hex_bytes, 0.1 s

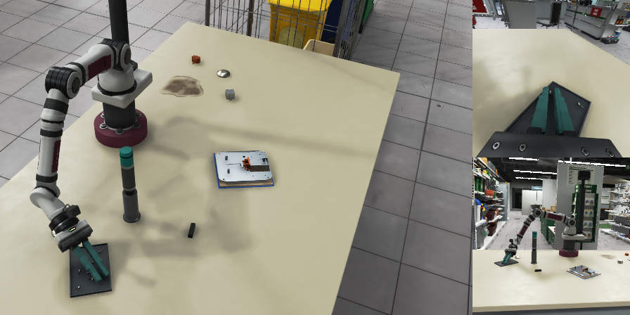R -258 1042 777, 64 47 -61, -69 0 -73, 11. Camera 1820, 4 64 77, 100 -7 0

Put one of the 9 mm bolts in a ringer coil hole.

7FA800802800800800DDD
